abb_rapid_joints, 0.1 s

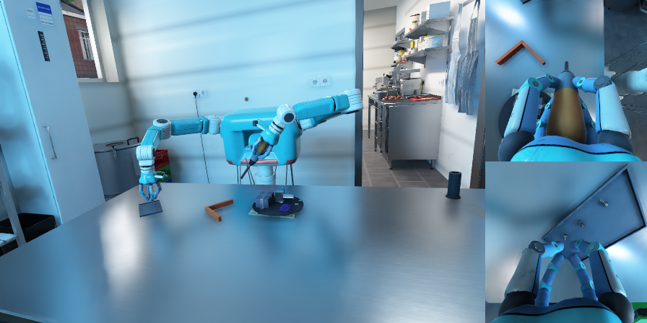R joints 86 61 -90 68 -81 77 -110, 575 -398 39, 0 -7 -100, 70 -71 5, 16, tips 0 -14 123, 14 0 123, 0 15 123, -15 0 123. L joints 100 68 -82 114 -55 50 -73, 428 94 204, 0 -63 -78, -64 -60 48, 27, tips 0 22 122, 19 0 122, 0 -18 122, -19 0 122. Torso joints 326. Base. Camera 1597 447 483, -91 -33 -24, -32 94 -9
T_ROB_R: MoveAbsJ [86.3,60.8,-90.4,68.5,-81.4,76.6,-110.3], vmax, fine, tool0;
T_ROB_R: g_MoveTo 15.7;
T_ROB_R: Set_thumb [0.0,-14.3,122.8];
T_ROB_R: Set_index [14.5,0.0,123.2];
T_ROB_R: Set_middle [0.0,14.8,123.0];
T_ROB_R: Set_ring [-14.7,0.0,123.1];
T_ROB_L: MoveAbsJ [99.7,68.3,-81.7,113.9,-55.0,49.7,-72.6], vmax, fine, tool0;
T_ROB_L: g_MoveTo 26.7;
T_ROB_L: Set_thumb [0.0,21.9,121.7];
T_ROB_L: Set_index [19.4,0.0,121.7];
T_ROB_L: Set_middle [0.0,-18.2,121.9];
T_ROB_L: Set_ring [-18.9,0.0,122.2];
Set_torso [326.4];
Set_base [0.0,0.0,0.0];

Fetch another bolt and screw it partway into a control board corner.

T_ROB_R: MoveAbsJ [85.9,60.6,-90.5,68.6,-81.5,76.3,-109.5], vmax, fine, tool0;
T_ROB_R: g_MoveTo 15.8;
T_ROB_R: Set_thumb [0.0,-14.4,122.8];
T_ROB_R: Set_index [14.3,0.0,123.1];
T_ROB_R: Set_middle [0.0,14.9,122.6];
T_ROB_R: Set_ring [-14.8,0.0,123.1];
T_ROB_L: MoveAbsJ [99.7,68.3,-81.7,113.9,-54.9,49.7,-72.6], vmax, fine, tool0;
T_ROB_L: g_MoveTo 11.7;
T_ROB_L: Set_thumb [1.0,-4.2,105.7];
T_ROB_L: Set_index [-23.6,-7.0,81.8];
T_ROB_L: Set_middle [2.0,22.8,84.9];
T_ROB_L: Set_ring [20.1,-9.0,90.2];
Set_base [-0.2,0.0,0.0];
